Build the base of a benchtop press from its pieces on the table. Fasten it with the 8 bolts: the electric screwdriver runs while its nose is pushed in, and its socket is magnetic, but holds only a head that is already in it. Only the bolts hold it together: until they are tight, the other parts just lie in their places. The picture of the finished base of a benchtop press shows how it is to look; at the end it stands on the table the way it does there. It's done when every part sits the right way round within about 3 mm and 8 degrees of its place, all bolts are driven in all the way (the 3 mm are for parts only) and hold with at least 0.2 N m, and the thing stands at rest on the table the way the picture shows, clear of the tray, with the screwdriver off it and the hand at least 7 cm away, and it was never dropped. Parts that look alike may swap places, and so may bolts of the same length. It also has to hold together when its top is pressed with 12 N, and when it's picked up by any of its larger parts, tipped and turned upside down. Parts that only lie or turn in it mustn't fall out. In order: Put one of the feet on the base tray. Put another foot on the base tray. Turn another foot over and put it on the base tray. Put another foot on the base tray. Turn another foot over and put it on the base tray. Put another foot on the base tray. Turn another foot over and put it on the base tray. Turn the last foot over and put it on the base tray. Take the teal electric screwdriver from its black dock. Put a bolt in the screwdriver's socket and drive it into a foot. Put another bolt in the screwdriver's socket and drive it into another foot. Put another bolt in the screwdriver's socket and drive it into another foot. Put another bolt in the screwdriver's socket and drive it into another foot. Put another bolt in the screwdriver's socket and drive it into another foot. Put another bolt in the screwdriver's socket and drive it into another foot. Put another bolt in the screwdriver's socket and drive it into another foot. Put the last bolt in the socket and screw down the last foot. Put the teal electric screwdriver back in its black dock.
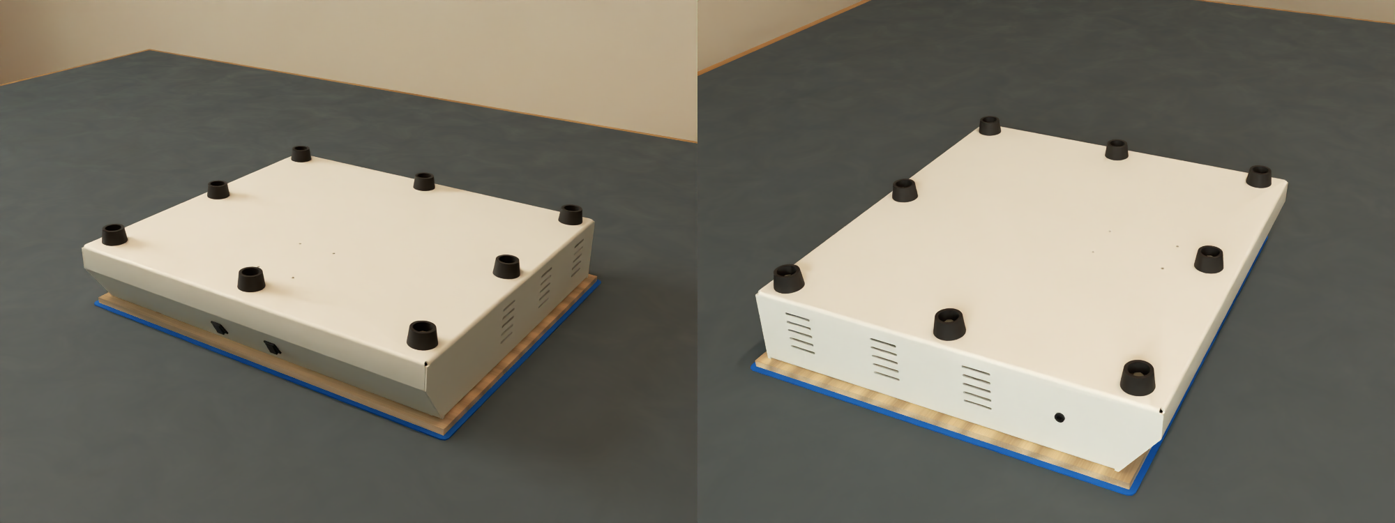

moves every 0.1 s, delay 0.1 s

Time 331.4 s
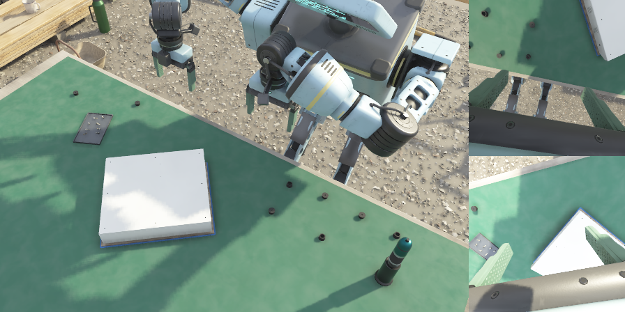C549 R457698493500600499583500445110e462638570 L524691446500600500416500555110e587667413

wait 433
R500499500 L500499500
R500493500e501493501 L500493500e497501502
R500484500e503484501 L500484501
R500476500499500501500e504475501 L501476501499500501500
R501473501e504470501 L501473500
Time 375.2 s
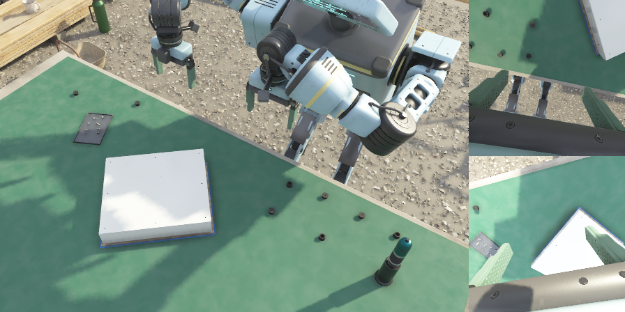C549 R457695493500600499583500445110e462634570 L524688446500600500416500555110e586665414

R501470501e503466501 L500470500
R500471500e502465500 L500471500
R499476500e500468499 L500476500
R500484500e498474498 L500484499e500489506
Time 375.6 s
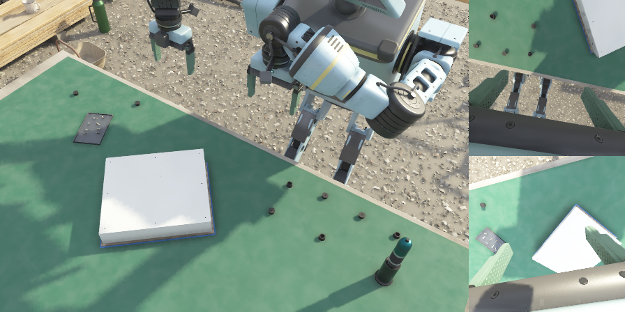C549 R457681493499600498583500445110e465618571 L524674446499600499416499555110e588650416

R500494499501500499500e496484497 L499494499501500499500
R499500499 L499501499e499503502
hold
hold
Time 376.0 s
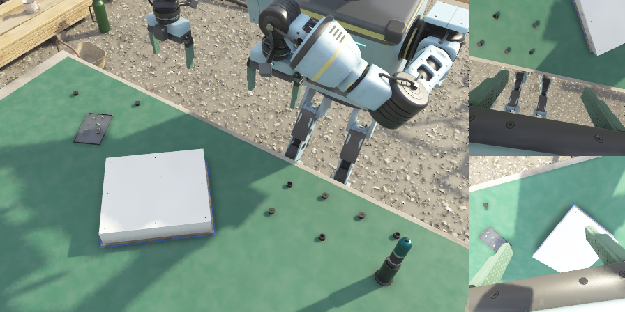C549 R457679493500600500583500445110e464615569 L524672446500600500416500555110e588651417

R501497500
hold
hold
hold
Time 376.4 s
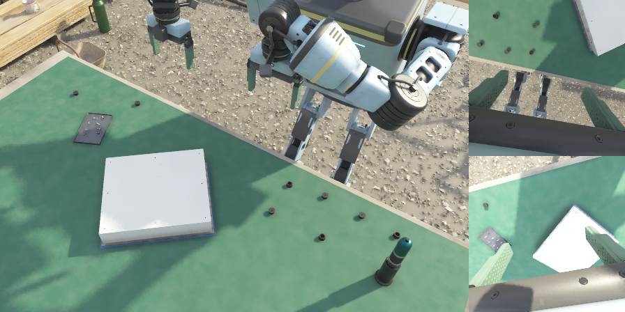C549 R457678493500600499583500445110e464615570 L524671446500600500416500555110e588650417

hold
hold
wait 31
R499500501
R497501503500501500500
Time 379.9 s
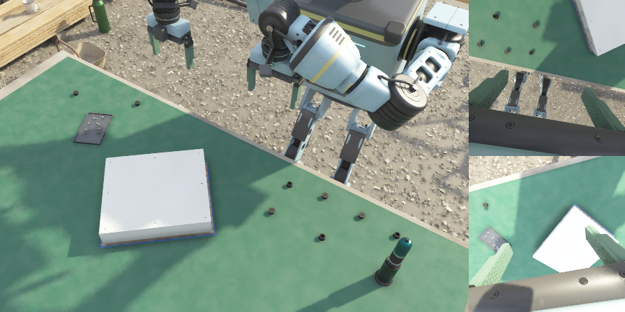C549 R457678493500600499583500445110e464615570 L524671446500600500416500555110e588650417

R495501506499503500500
R493501509499504500500
R491502512499506500500e501504512
R489504515499507499500
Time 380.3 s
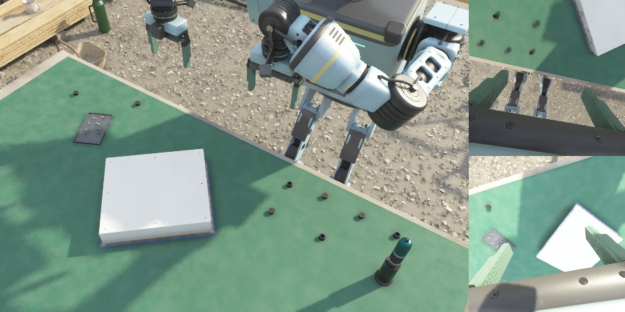C549 R454679497500600498580499440110e464617574 L524671446500600500416500555110e588650417

R488506517499508499500
R487508519499509499500e500511520
R488510521498509499500
R489512521498509498500e499518523
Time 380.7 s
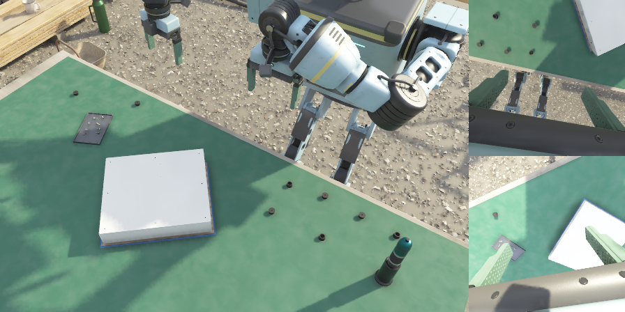C549 R449682505501600496572496430110e464622583 L524671446500600500416500555110e588650417

R490516521498510497500
R492519520498510496500e499523521
R495522517498510495500
R498524514498509495500e497530517
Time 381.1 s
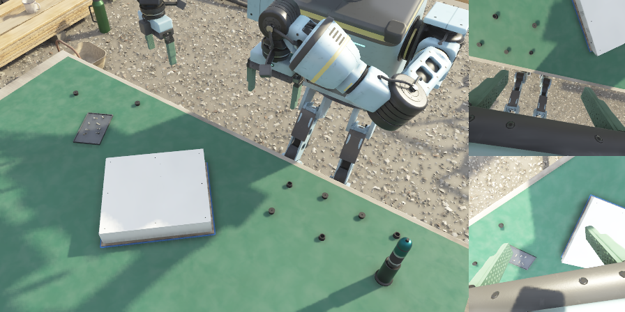C549 R445690513506599491560489421110e463632592 L524671446500600500416500555110e588650417

R502527510498507494500e495535514
R506530505498506493500e495536509
R510531499499505493500e494536505
R514531494499503494500e493538500
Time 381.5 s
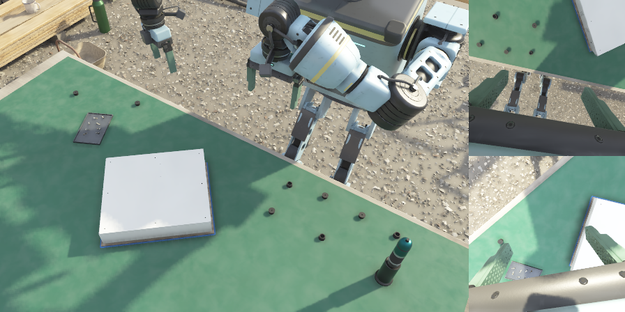C549 R447703515515598488551482416110e461648596 L524672446500600500416500555110e588650417

R517528488499501494500e492537495
R521529483499500494500
R522525479499498495500e491535485
R526524475500496496500e490533479
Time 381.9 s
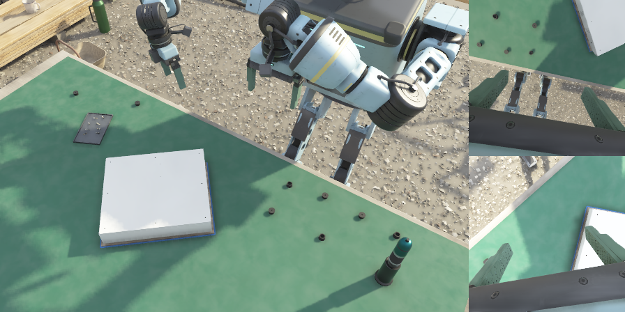C549 R456715509523596486549476416110e457664592 L524671446500600500416500555110e588650417

R527519472500495497500
R529518471500494498500e490524471
R529513471500493500500e491517469
R529510472500491501500e491513466
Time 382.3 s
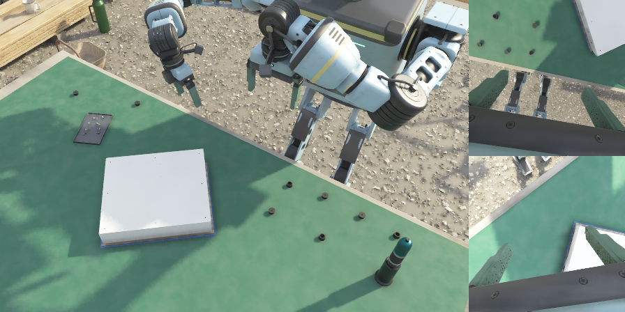C549 R468722496527596489556475421110e453674580 L524671446500600500416500555110e588650417

R529508473501491502500e492510464
R527506475501491504500e493506463
R525503477501491505500e494501464
R523502480501492506500e495498466
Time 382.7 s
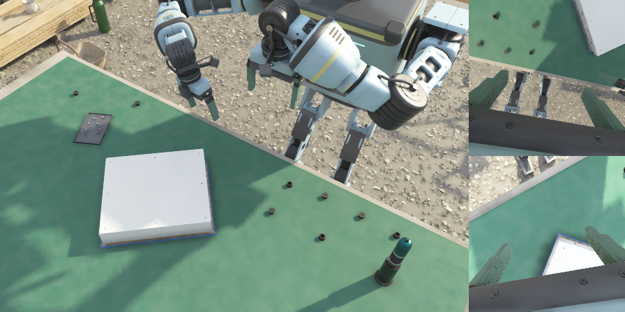C549 R480725485523597494567479429110e450677564 L524671446500600500416500555110e588650417

R520500482501492507500e497494467
R518500484501492507500e498492469
R515500486501493507500e499491472
R512500489501494507500e499491475
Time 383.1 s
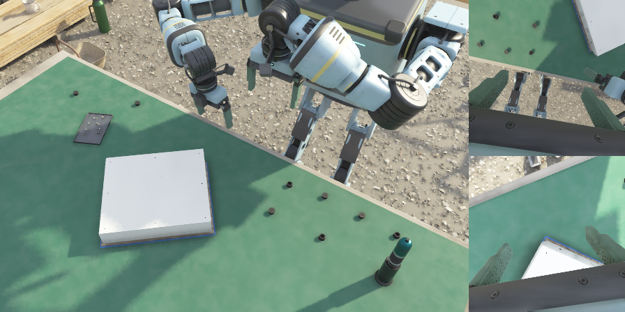C549 R487725478513599498577488437110e449674550 L524671446500600500416500555110e588650417

R510498491500495507500e500490478
R508499493500495506500e500491481
R506498494500496505500
R504499495501497505500e501492487
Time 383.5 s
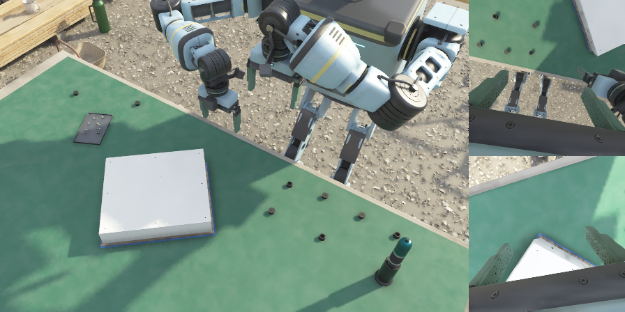C549 R491724475504600499582496442110e449671542 L524672446500600500416500555110e588650417

R503499496500498504500
R502500498500498502500
R501501500
hold
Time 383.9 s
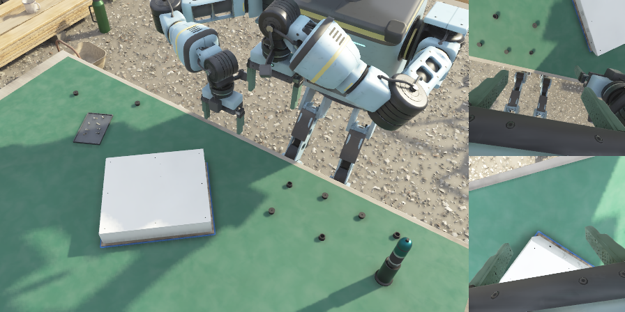C549 R492724474500600499583499445110e450669539 L524671446500600500416500555110e588650417

hold
R500500500500500501500
hold
R500500500500500500500
hold
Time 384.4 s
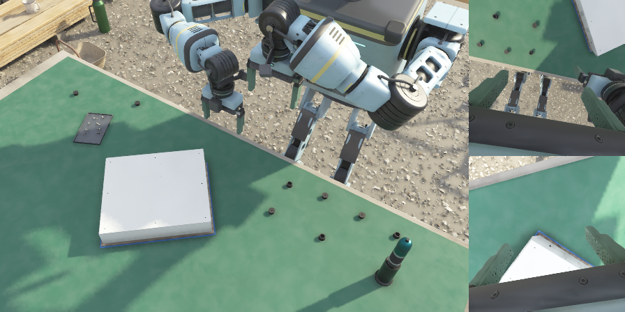C549 R492724474500600499583500445110e450669539 L524671446500600500416500555110e588650417

R500500500
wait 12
R504502498500500500495 L503504499501500500497
R510505494e502500489 L510510497502500499500e512500492
R518510489500500500490 L518519493503500498493e523497485
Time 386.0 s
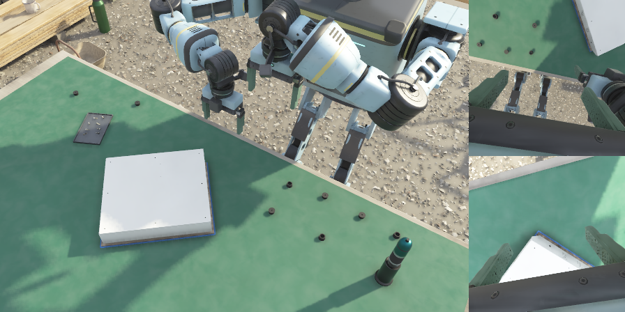C549 R493725474500600499583500445105e450669537 L525673446500600501416499555107e590650416

R525513484 L525527489504500497500e532495481
R532518482500500500489 L530534488505500496492e538496480
R536520480 L535537487506500496500e540502481
R538521479500500500488 L537538487507500496492
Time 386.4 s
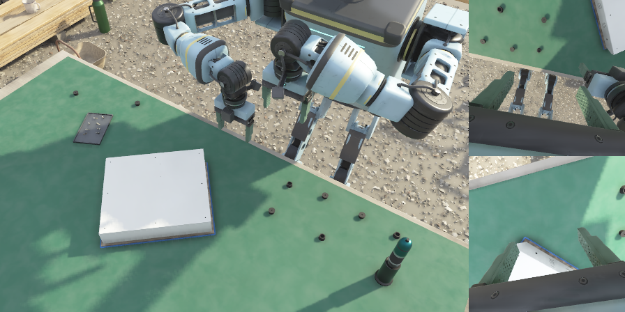C549 R504731467500600499583500445084e455674523 L536685441504600507416500555092e605649408

R540523479 L536540486507500496500
R540523480500500500488e524515462 L535540486506500496492
R539521480 L534539486506500496500
R539521480499500500488 L535540487507500495492
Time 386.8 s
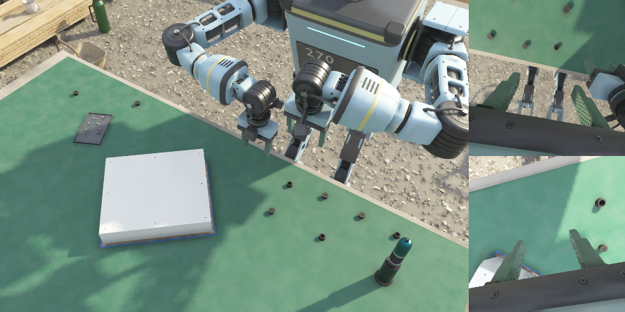C549 R521741458500600500583500445060e465680507 L551702436510598516416499555076e620661402

R539521479 L535540487506500495500e534522496
R537520480500500500492 L536539487506500496492
R533518483 L538538487506500496500
R526515487500500500496 L539540487506500496493
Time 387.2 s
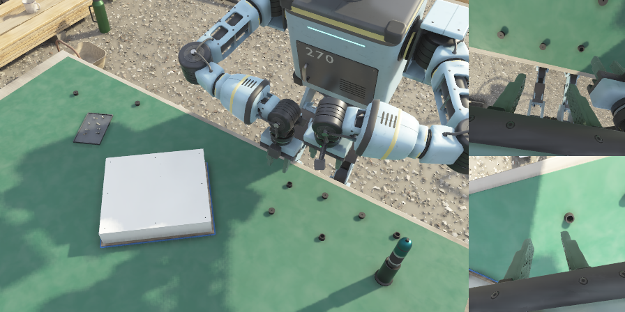C549 R538750449500600500583500445040e478687495 L567719430516595526416499555060e636671401

R518510490 L537539487506500496500
R510506494 L536539487506500495492
R504503498 L535540486506500495500e526513505
R501501499 L534538486506500496494
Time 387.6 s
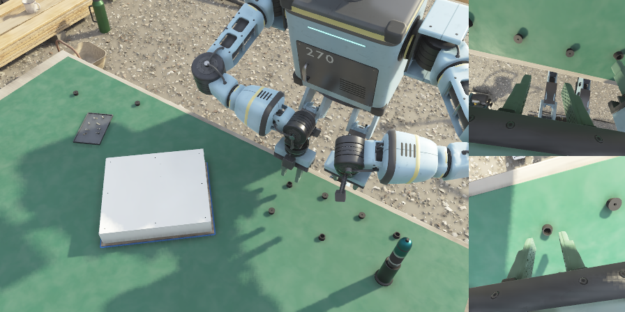C549 R544753445499600500583500445036e483689491 L583736424522591534416500555045e648678403

L530534486505500497500
R500499500 L525527489504500497497
L518520492503500498500
L510511496
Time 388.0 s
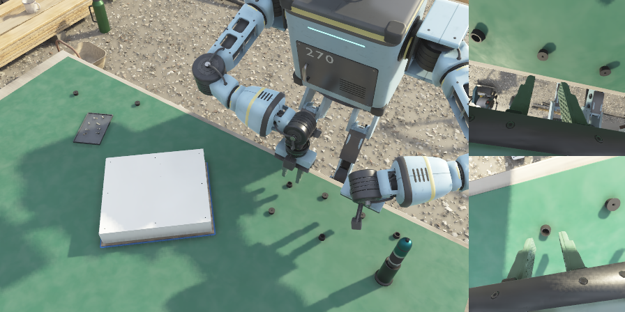C549 R545754445500600500583500445036e483689491 L595750419527587541416500555036e655682405

L504505498500500499500
hold
hold
hold
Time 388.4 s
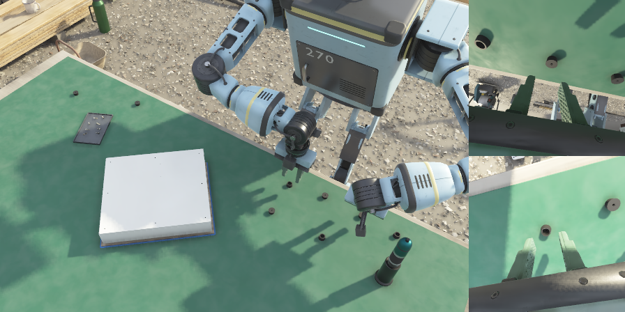C549 R544754445500600500583500445036e483689491 L596752418527587542416500555036e655683405

hold
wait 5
R500502500e500497499 L500502500
R499507500 L499510501
R499513500 L499517501
